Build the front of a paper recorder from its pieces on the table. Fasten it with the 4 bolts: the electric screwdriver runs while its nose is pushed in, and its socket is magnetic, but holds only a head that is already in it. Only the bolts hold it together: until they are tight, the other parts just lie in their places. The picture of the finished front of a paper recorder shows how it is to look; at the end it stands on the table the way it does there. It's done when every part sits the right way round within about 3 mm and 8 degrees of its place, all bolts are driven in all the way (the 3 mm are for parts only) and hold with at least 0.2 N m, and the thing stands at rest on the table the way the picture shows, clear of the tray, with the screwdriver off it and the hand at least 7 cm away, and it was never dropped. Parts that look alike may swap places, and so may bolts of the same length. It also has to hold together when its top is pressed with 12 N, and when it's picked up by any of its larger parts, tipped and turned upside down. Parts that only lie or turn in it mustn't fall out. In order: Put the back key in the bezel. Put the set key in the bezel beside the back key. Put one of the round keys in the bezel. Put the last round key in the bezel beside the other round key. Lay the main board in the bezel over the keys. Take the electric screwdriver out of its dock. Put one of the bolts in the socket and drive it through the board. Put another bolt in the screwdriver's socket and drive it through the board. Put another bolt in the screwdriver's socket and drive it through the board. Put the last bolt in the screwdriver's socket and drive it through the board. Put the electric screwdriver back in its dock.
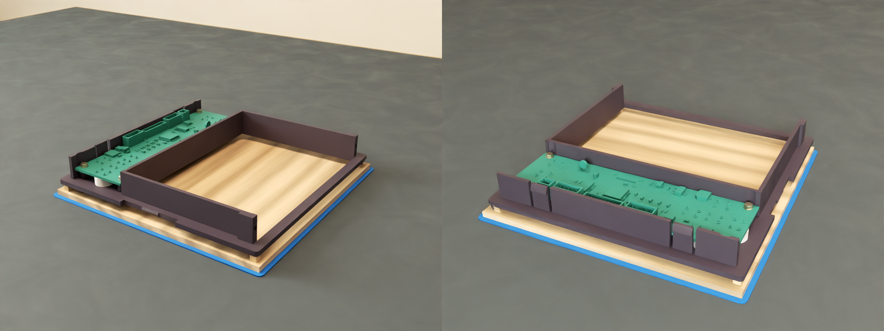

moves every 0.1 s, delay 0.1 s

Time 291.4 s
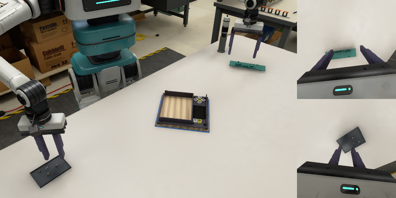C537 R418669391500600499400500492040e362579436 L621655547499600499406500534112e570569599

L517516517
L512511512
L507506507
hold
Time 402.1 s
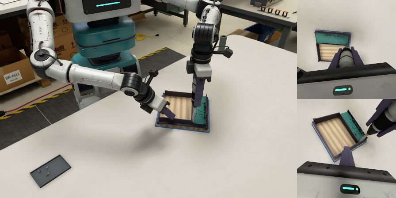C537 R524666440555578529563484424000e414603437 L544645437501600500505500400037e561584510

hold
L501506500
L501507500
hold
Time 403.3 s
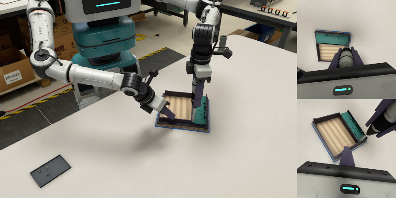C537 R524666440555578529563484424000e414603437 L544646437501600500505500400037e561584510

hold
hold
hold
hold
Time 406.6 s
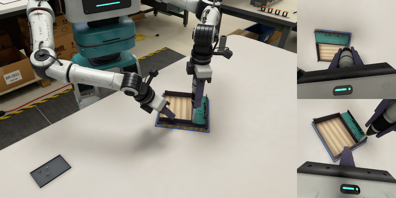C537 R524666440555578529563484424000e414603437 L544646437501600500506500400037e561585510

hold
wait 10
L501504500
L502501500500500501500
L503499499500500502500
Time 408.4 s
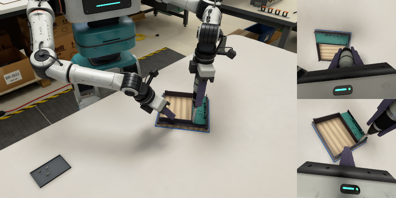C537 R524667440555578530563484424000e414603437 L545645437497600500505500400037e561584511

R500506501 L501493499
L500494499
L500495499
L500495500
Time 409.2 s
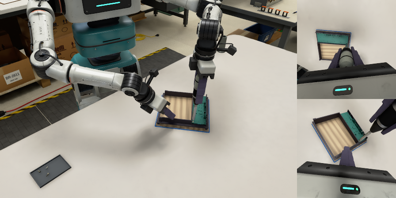C537 R524667440555578530563484424000e414603437 L545642437498600500505500400037e561583510

hold
hold
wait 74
R500500500 L500493500
R500490500 L499484500500500499500
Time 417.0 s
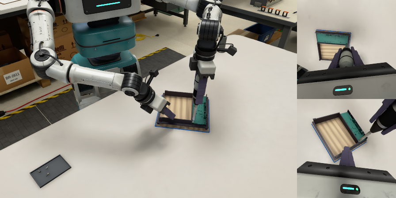C537 R524666440555578530563484424000e414603437 L545641437498600500505501400037e561583510

R496479496499499501500 L499475505500502498500
R488471493499499501514 L500471512500506497500e508484507
R475480486497498503508e483485491 L504475525500512498500
R464494479496497506500 L506484538500517500500e522496531
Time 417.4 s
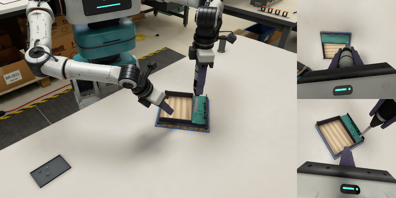C537 R521658438553580529564484425000e412599434 L546632440501600500498500400037e563578511

R458500475495496507500 L508489544500520501500
R455505475495495507503 L509494546501522500500
R455502474495495507500 L509491545501522500500
R454502476495496507500 L509491546501522501500
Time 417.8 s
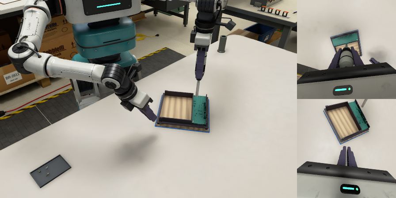C537 R502658427543586525570485430010e401594431 L549627459502600498468499405037e573578527

R454501476495496507500 L510491546501522501500
R454502476495496507508 L510492545501522500500
R455501475495496507500 L509492545501521500500e508494543
R455502474495496508500e482488500 L509491545501521501500
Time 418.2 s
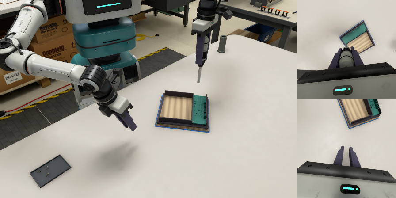C537 R482659417533592521576487436022e390591430 L553624479501600498439499421037e579577546

R455502474495496508500 L509491541501520501500
R455502474494496507508 L508493535501517500500
R456504474494496507500 L506496527501513500500
R457502473495496507500 L504495519501509500500
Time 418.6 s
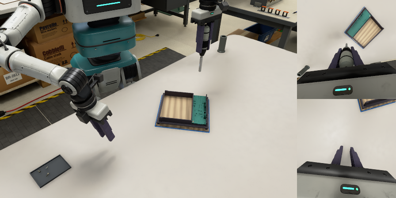C537 R462660405522597514581490442030e382586431 L557621496501600498420499440037e580574565

R456501473495496507500 L502496511501505500500
R455501473494496507510
R454502473494496508500
R455503473495496507500 L500499500
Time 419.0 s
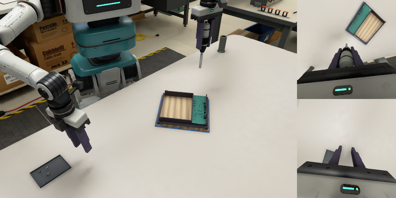C537 R440661392509599506585495448040e373583432 L558620500500600499416500446037e580573570

R456504474496496506500
R458506475496497506500
R463510478497498504500
R468515482498499502500
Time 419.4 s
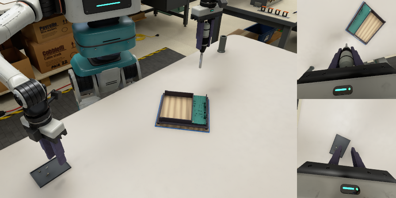C537 R424663382502600502588499452040e369583433 L558620500500600499416499446037e580573570

R476515486
R485512490
R492507495
hold
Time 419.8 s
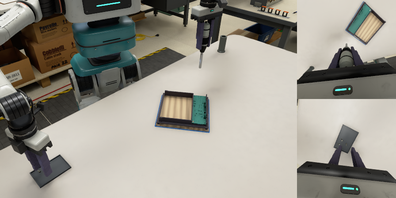C537 R414669377501600501588499453040e367585434 L558620500500600499416500446037e580573570

hold
R500500500
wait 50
R500504500500500500470
R499511501
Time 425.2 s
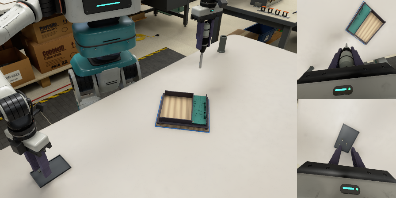C537 R414669377501600500588499453040e367585434 L558620500500600499416500446037e580573570

R499515501
R500515501
R501512500
R500508500
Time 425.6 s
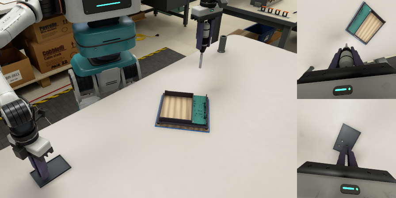C537 R414675377501600501588499453009e368587434 L558620500500600499416500446037e580573570

R499505500
hold
hold
hold
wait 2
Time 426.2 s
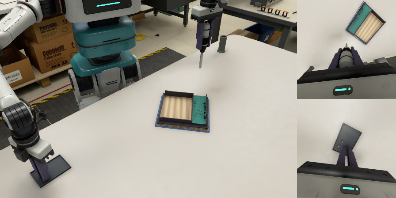C537 R414677377501600500588499453009e369589434 L558620500500600499416500446037e580573570

R500500500
hold
R500501500
R500502501500500500491
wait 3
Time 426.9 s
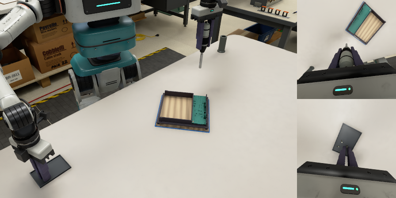C537 R414677377501600500588499453002e369589434 L558620500500600499416500446037e580573570

hold
hold
hold
hold
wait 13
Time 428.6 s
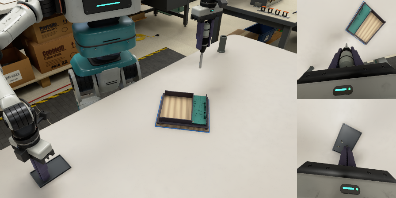C537 R414677377501600500588499453002e369589435 L558620500500600499416500446037e580573570

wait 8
R499497500
R499489500
R504482503e496489499
R514480512503501498500
R525483522506502496500
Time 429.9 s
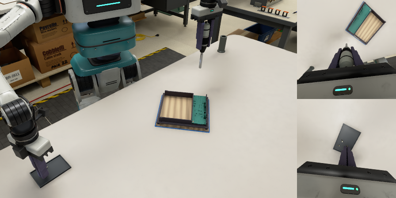C537 R415672378501600500588499452002e367585434 L558620500500600499416500446037e580574570

R534490530508503494500
R540497535509503493500
R540500536509502492500
R539500535509502491500
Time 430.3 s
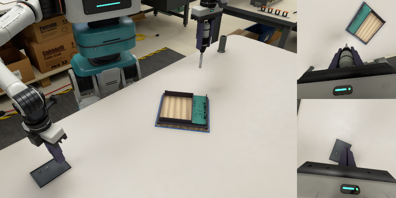C537 R428668390509599510586497449002e368586434 L558620500500600499416499446037e580574570

R538500534510503492500
R539499534510503492500
R539499536509503492500
R539498536509503492500
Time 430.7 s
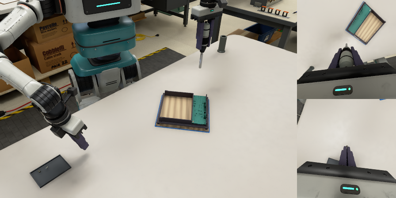C537 R446668405521595523583495445002e371589434 L558620500500600499416500446037e580574570

R540497536509503492500e509507499
R540497535509503492500
R539498535509503492500
R539500535509503492500
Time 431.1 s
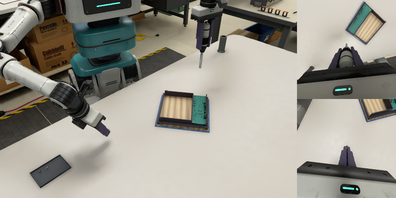C537 R463667420533588534580493440002e375593433 L558620500500600499416500446037e580574570

R540498535509503492500
R539497535509503492500
R540497535509503492500
R541497534509503492500
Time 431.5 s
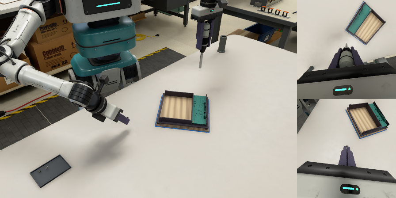C537 R481666436545578544576492436002e381599434 L558620500500600499416500446037e580574570

R540498533509503492500
R539499532509503492500e518515506
R540497533509503492500
R540496534508503492500
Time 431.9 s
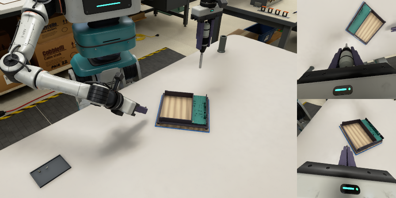C537 R498665450555565552573493432002e390606436 L558620500500600499416500446037e580573570

R540496535508504492500
R539497534509504492500
R538497534509503492500
R538496534509503492500
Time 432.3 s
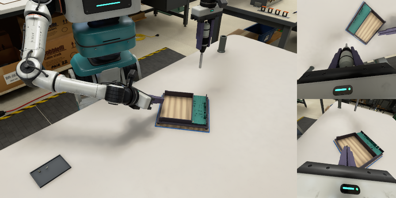C537 R516663465564551557569494427002e399615441 L558620500500600499416500446037e580573570

R538496534508504492500
R538497533508504492500
R539495533509503492500
R539494533509503492500
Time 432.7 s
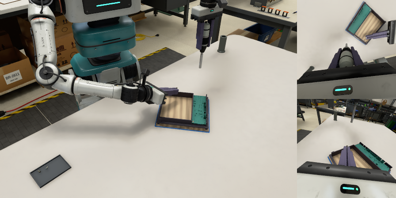C537 R535662482573533560564496423002e414626453 L558620500500600499416500446037e580573570

R539495533508504492500
R537495531508503493500
R532493527506502495500
R526492522503502497500
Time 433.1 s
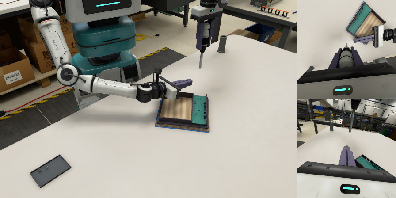C537 R550659494578518560561499421002e424631463 L558620500500600499416500446037e580573570

R518492515
R511493508
R505496503500500500500
hold
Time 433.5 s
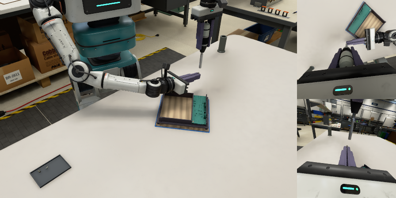C537 R559656501579515559560500420002e431630469 L558620500500600499416500446037e580573570

R499500500
hold
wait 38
R500498499
R500494498
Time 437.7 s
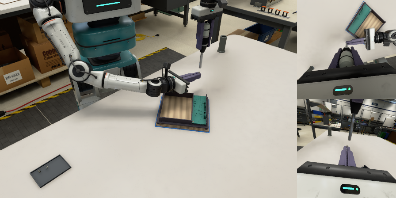C537 R559656502579515559560500420002e432630469 L558620500500600499416500446037e580573570

R500490497
R499489497
R499489498
R500491499
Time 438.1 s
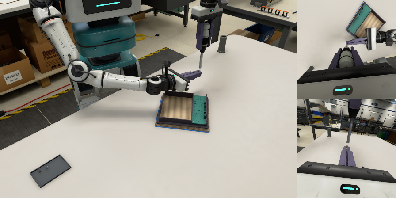C537 R559652500579515559560500420002e431629467 L558620500500600499416499446037e580573570

R500493499
R500495499
R500497500
hold
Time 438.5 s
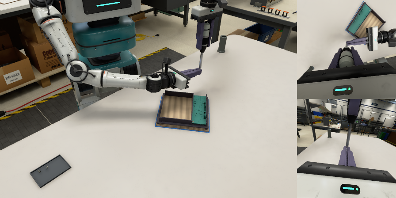C537 R559649500579515559560500420002e430628465 L558620500500600498416499446037e580573570

hold
R500498500
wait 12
R499498500
R499496500
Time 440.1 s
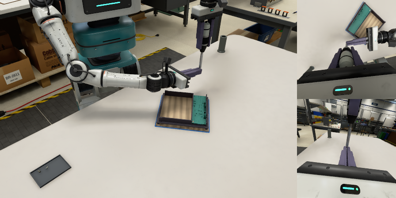C537 R559649500579515559560500420002e431628465 L558620500500600498416499446037e580573570

R500495500
R500494500501500499500
R500494500
R500495500
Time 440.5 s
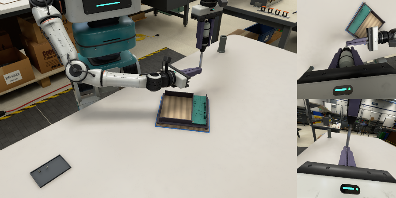C537 R559648500579515559560500420002e430628464 L558619500500600498416499446037e580573570

hold
R500497501
R500497501
hold
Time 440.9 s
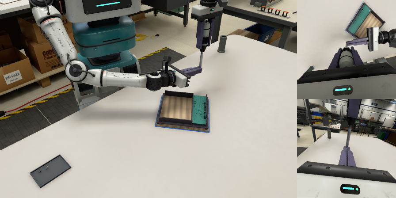C537 R559648500579515559560500420002e430628464 L558619500500600498416499445037e580573570

R500499501
R500500500
R500501500
R500502501
